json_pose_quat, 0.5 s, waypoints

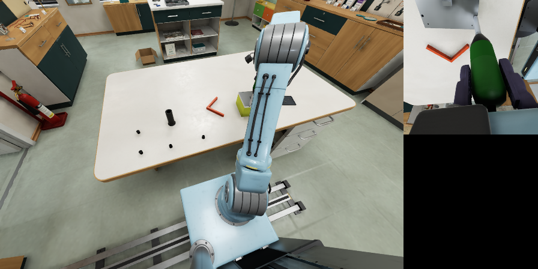R 522 -292 1019, -1 17 -98, -100 -9 0, 36. Base. Camera 9 163 1407, 55 -17 -81, -30 -95 0
{"arm": {"position": [0.522, -0.292, 1.019], "rotation": [0.060, -0.736, 0.671, 0.063], "gripper": 0.036}, "base": [0.000, 0.000, 0.000]}

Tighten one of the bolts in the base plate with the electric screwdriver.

{"arm": {"position": [0.521, -0.291, 1.022], "rotation": [0.061, -0.736, 0.671, 0.061], "gripper": 0.027}}
